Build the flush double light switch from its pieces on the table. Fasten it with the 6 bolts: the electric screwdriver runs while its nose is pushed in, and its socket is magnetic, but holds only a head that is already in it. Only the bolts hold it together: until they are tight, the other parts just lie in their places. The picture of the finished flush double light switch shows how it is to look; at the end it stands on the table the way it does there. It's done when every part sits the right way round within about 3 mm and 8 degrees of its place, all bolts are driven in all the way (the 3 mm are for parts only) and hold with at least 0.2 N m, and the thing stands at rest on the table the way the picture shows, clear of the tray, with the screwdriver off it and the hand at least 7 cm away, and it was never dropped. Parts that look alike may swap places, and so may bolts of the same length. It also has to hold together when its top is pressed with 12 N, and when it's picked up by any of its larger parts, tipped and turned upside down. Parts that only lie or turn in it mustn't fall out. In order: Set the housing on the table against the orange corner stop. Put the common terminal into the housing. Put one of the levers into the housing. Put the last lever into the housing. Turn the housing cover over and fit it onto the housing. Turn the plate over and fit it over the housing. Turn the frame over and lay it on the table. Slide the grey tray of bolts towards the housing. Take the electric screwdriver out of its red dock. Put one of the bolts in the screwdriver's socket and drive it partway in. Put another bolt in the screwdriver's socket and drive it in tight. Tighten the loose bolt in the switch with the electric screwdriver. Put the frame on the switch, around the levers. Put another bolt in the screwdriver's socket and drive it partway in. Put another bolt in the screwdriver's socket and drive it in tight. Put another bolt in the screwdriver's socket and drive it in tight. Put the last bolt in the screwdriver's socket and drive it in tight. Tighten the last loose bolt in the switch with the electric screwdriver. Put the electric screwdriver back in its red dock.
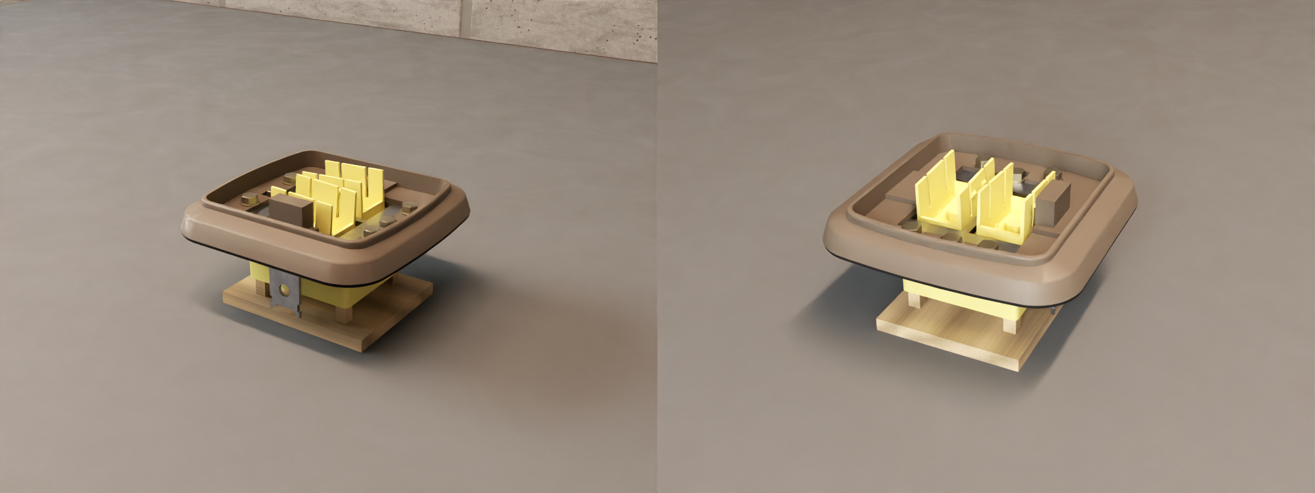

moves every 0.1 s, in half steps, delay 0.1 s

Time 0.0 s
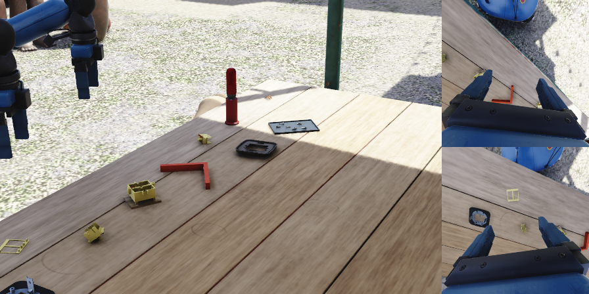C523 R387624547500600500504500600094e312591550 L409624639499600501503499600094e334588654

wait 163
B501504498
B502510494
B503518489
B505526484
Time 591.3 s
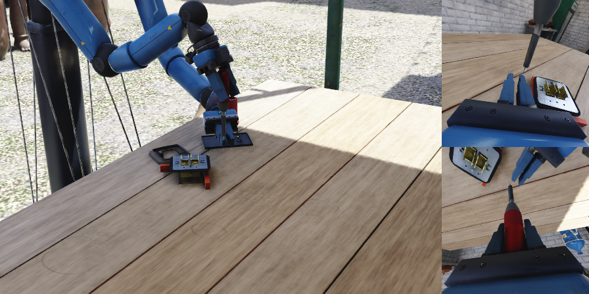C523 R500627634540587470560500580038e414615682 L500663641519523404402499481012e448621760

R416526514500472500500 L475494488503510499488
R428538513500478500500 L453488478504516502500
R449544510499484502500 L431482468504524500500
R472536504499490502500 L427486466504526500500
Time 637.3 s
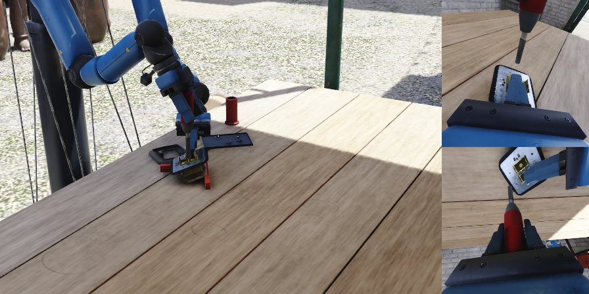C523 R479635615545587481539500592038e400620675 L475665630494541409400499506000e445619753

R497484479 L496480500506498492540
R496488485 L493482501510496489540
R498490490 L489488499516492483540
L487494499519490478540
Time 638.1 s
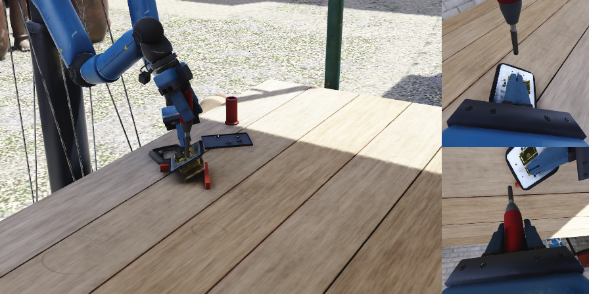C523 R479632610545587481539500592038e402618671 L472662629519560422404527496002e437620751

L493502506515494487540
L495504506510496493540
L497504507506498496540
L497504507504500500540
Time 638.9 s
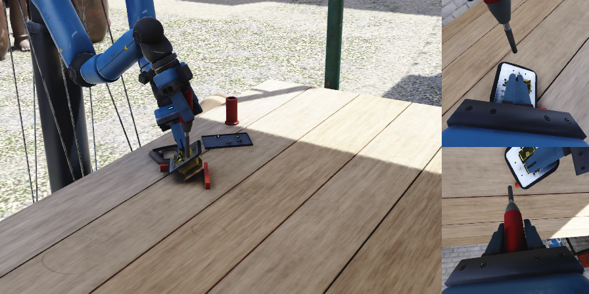C523 R479632610545587481539500592038e402618671 L471662629527563427406534494003e435619750

L497502505504502502540
L499502506504502502540
L500500504502500501540
L499500506503500499540
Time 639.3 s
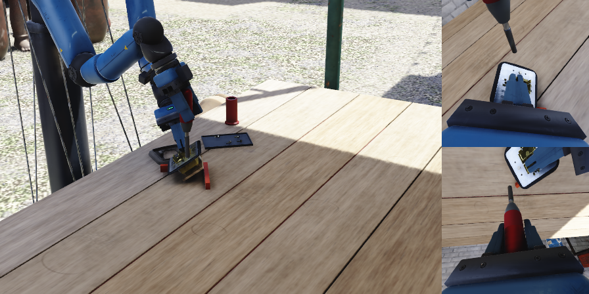C523 R479632610545587481539500592038e402618671 L471662629527563427406533495003e435619750

L499500506503500499540
L500500504502500501540
L500500504502500501540
L498500504503500499540
L498500504503502499540
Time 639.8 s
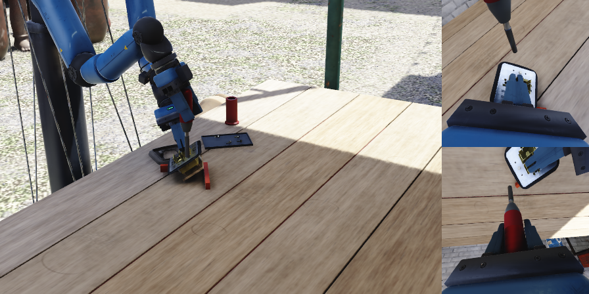C523 R479632610545587481539500592038e402618671 L471662629527563428406533494003e435619750

L498500504502502501540
L500500504502500501540
L500500504502500501540
L498500504500500500540
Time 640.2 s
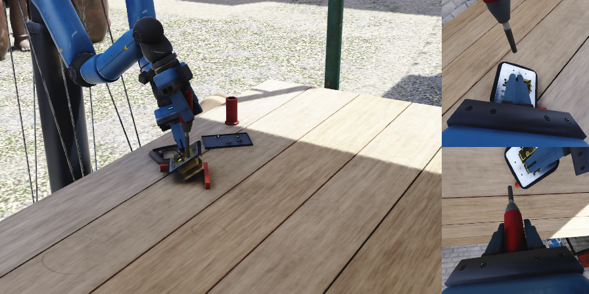C523 R479632610545587481539500592038e402618671 L471662629527564428406534495003e435619749

L498500504500500500540
L498498504503500499540
L500498504503500499540
L500498504502500501540
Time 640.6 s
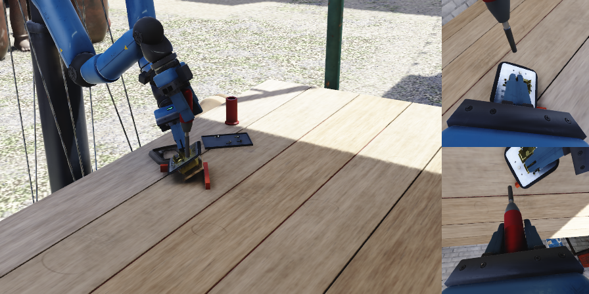C523 R479632610545587481539500592038e402618671 L471662629527564428406534495003e435619750

L500498504500500500540
L498498504500502500540
L498498504502502501540
L499498502503500499540
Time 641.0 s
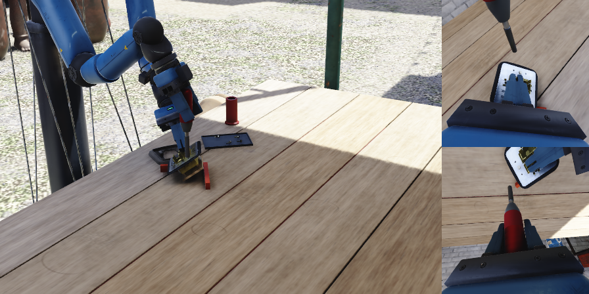C523 R479632610545587481539500592038e402618671 L471662629526564427406533495003e435619750

L498498504503500499540
L498498504500500500540
L500498504500500500540
L500498504502500501540
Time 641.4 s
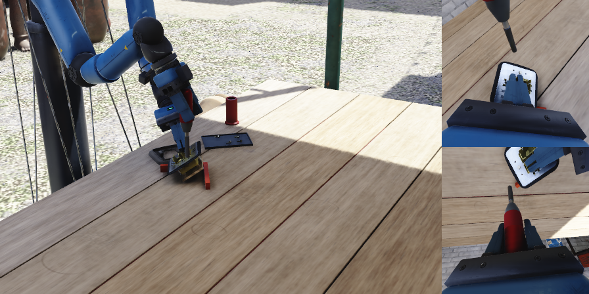C523 R479632610545587481539500592038e402618671 L471663629526564428406534495003e435619750

L499498502502500501540
L499498502501500498540
L498496504501500498540
L498496504500500500540
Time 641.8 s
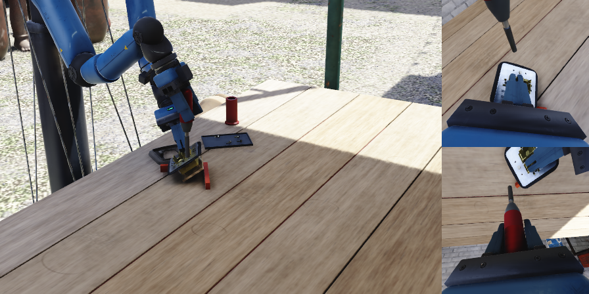C523 R479632610545587481539500592038e402618671 L471663629527564428406534495003e435619750

L499496502500500500540
L499498502502500501540
L499498502502500501540
L498498504500500500540
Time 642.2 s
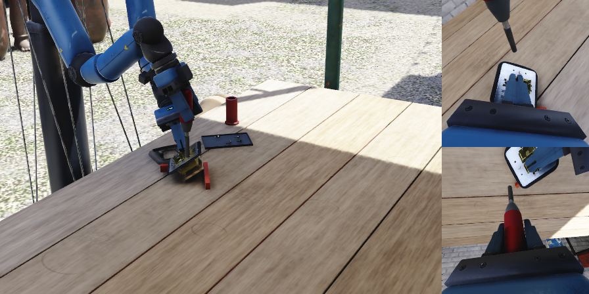C523 R479632610545587481539500592038e402618671 L471663629526564428406533495003e435619749

L498496504501500498540
L499496502501500498540
L499496502500500500540
L501496503500500500540
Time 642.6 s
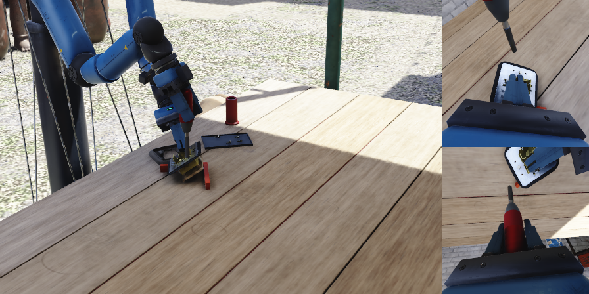C523 R479632610545587481539500592038e402618671 L471663629527564428406534495003e435619750

L501498503500500500540
L498498504500500500540
L498498504500500500540
L499498502502500501540
L499498502502500501540
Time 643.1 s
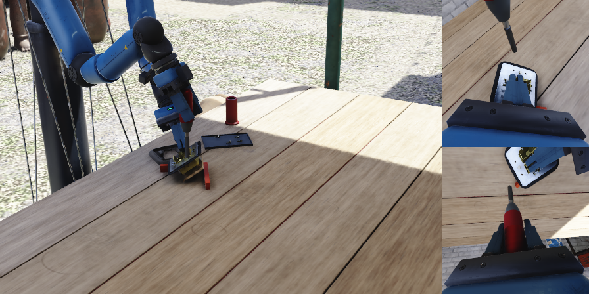C523 R479632610545587481539500592038e402618671 L471663629526564428406533495003e435619750

L498496504501500498540
L498496504501500498540
L499496502500500500540
L499496502500500500540
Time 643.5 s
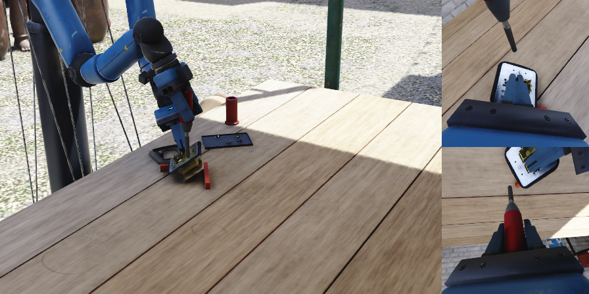C523 R479632610545587481539500592038e402618671 L471663629527564428406534495003e435619750

L499496502500500500540
L499496502500500500540
L499498502500500500540
L498498504500500500540
L498498504500500500540
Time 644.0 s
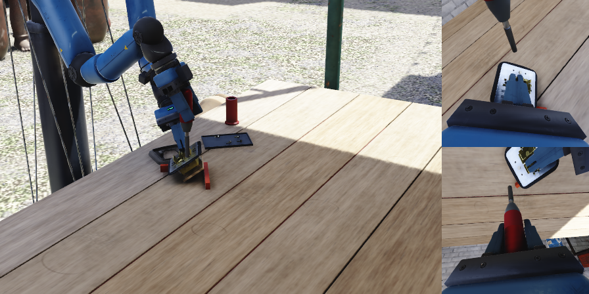C523 R479632610545587481539500592038e402618671 L471663629526564428406533495003e435619750

L499498502503500499540
L499498502503500499540
L498496504500500500540
L498496504500500500540
L499496502500500500540
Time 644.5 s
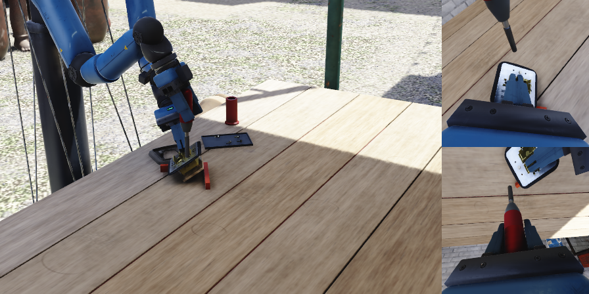C523 R479632610545587481539500592038e402618671 L471663629527564428406534495003e435619750

L499496502500500500540
L499496502500500500540
L499498502500500500540
L499498502501500503540
L499500502501500507540
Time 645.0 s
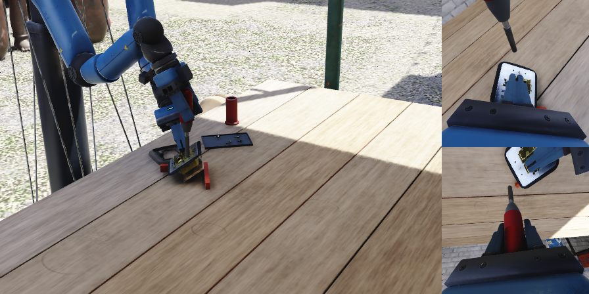C523 R479632610545587481539500592038e402618671 L471663629526564428406533495003e435619750

L502500501499500511540
L503500499500500515540
L504500500501500518540
L504500500501500518540
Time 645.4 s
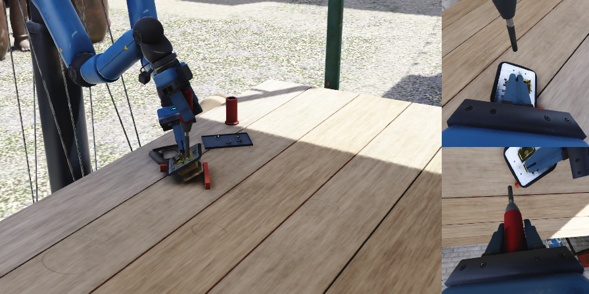C523 R479632610545587481539500592038e402618671 L471663629520566428403523495003e437618749

L504502500499500517540
L504502500499500517540
L504500500499500517540
L503500499499500517540
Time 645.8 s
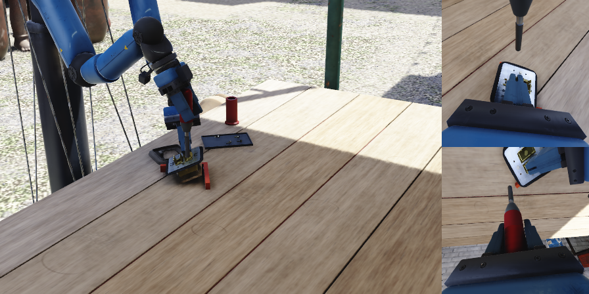C523 R479632610545587481539500592038e402618671 L472664629510568427401510495003e440616747

L504502500500500515540
L506502501500500515540
L505502503500500515540
L505502503500500515540
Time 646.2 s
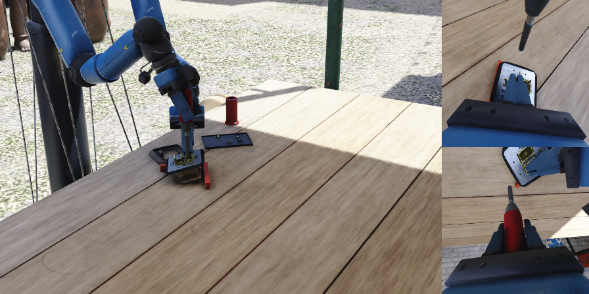C523 R479632610545587481539500592038e402618671 L474665628501569427400496495003e444614745

L505502503500500515540
L506502501500500515540
L506500501500500515540
L504500502499500513540
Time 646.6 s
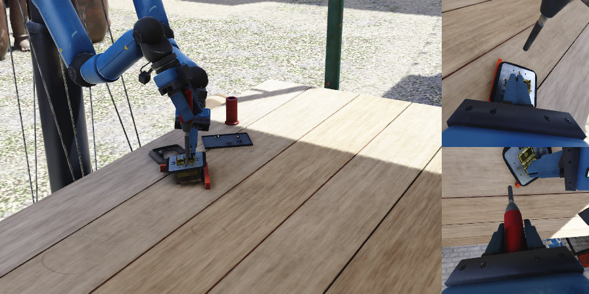C523 R479632610545587481539500592038e402618671 L475666628494568427401485495003e446612744

L504500502499500511540
L505500503498500508540
L505502504499500506540
L500504504500500504540
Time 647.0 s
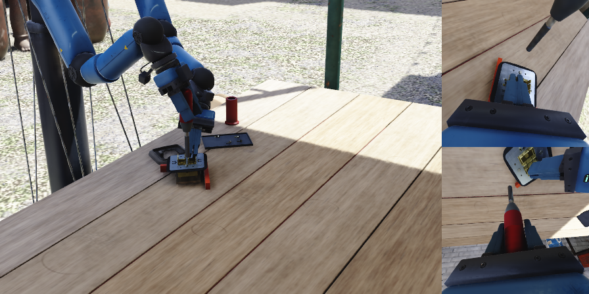C523 R479632610545587481539500592038e402618671 L476667629488567427403478495003e449610743

L499502502499500502540
L499504502500500500540
L497504501500500500540
L498502499500500500540
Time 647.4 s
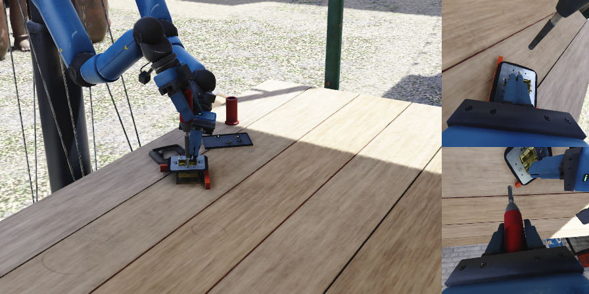C523 R479632610545587481539500592038e402618671 L476668629488567427403477495003e449610743

L498504499500500500540
L498504499500500500540
L498504499500500500540
L498504499500500500540
L498504499500500500540
L498504499500500500540
L498504499500500500540
L498504499500500500540
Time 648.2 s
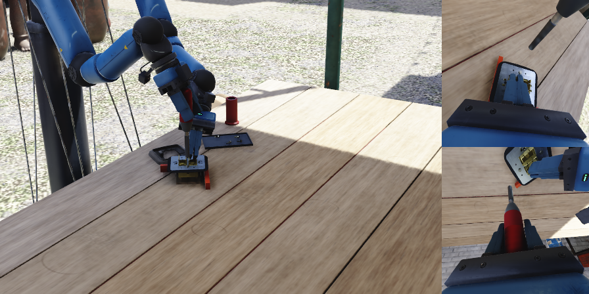C523 R479632611545587481539500592038e402618671 L476668629488567426403477495003e449610743

L498504499500500500540
L498504499500500500540
L498504499500500500540
L498504499500500500540
L498504499500500500540
L498504499500500500540
L498504499500500500540
L498504499500500500540
L498504499500500500540
L498504499502500501540
L498504499502500501540
L497504501500502500540
L497504501500500500540
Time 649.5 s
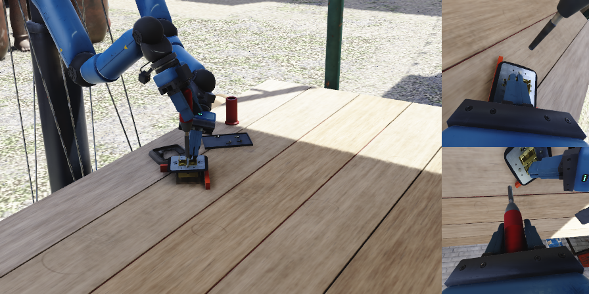C523 R479632611545587481539500592038e402618671 L476668629488567427403477495003e449610742

L498504499500500500540
L498504499500500500540
L500504500500500500540
L500504500500500500540
L500504500500500500540
L498504499500500500540
L498504499500500500540
L498504499500500500540
L500504500500500500540
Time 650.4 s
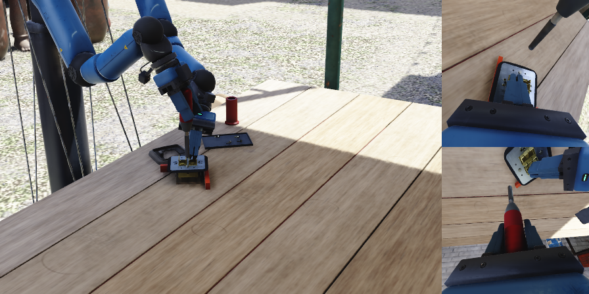C523 R479632611545587481539500592038e402618671 L476668629488566426403477495002e449610742

L500504500500500500540
L500504500500500500540
L498504499500500500540
L498504499500500500540
L498504499500500500540
L500504500502500501540
L500504500502500501540
L499504502500500500540
L497504501500500500540
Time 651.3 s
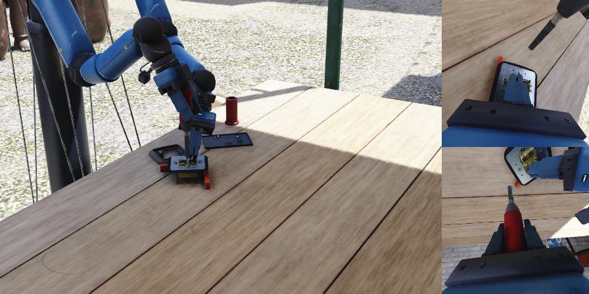C523 R479632611545587481539500592038e402618671 L476668629488567427403476495002e449610742

L497504501500500500540
L497504501500502500540
L500504500500502500540
L500504500502500501540
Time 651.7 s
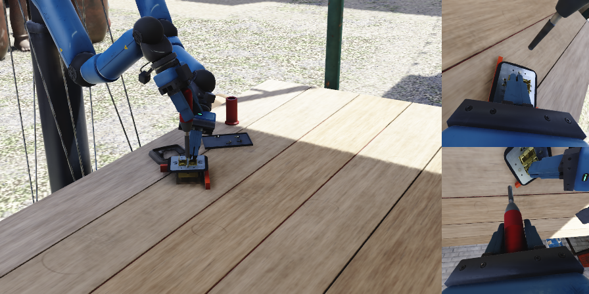C523 R479632611545587481539500592038e402618671 L476668629488566426403477495002e449610742

L500504500502500501540
L497504501500500500540
L497504501500500500540
L497504501500500500540
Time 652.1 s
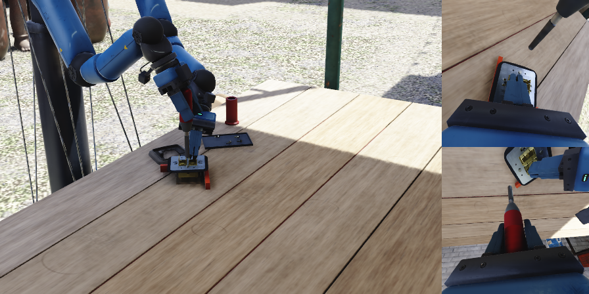C523 R479632611545587481539500592038e402618671 L476668629488567426403477495002e449610742

L499504502500500500540
L499504502500500500540
L500504500502500501540
L500504500502500501540
L497504501500500500540
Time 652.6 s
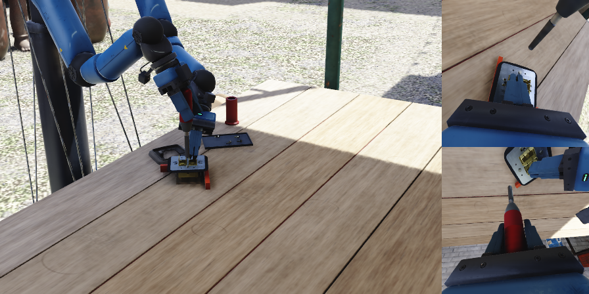C523 R479632611545587481539500592038e402618671 L476668629488567426403477495002e449610742

L497504501500500500540
L497504501500500500540
L499504502502500501540
L499504502502500501540
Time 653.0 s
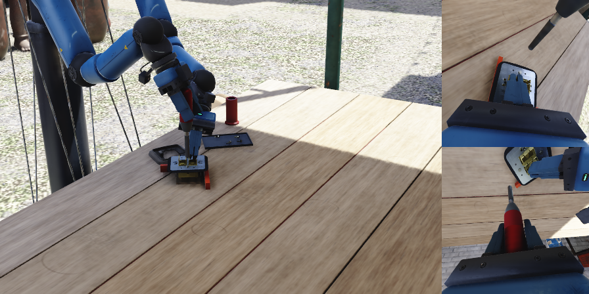C523 R479632611545587481539500592038e402618671 L476668629488567426403477495002e449610742

L499504502500500500540
L499504502500500500540
R500498500 L497504501502500501540
L497504501502500501540
L499504502500500500540
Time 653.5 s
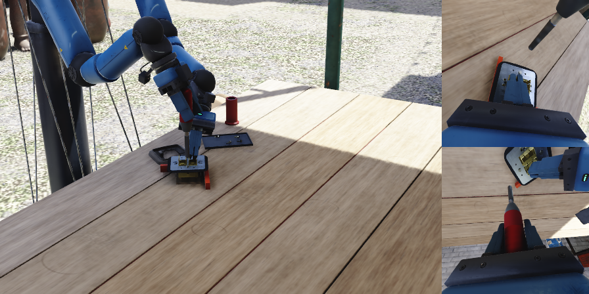C523 R479632610545587481539500592038e402618671 L476668629488567426403477495002e449610742

L499504502500502500540
L499504502500502500540
L497504501502500501540
L497504501502500501540
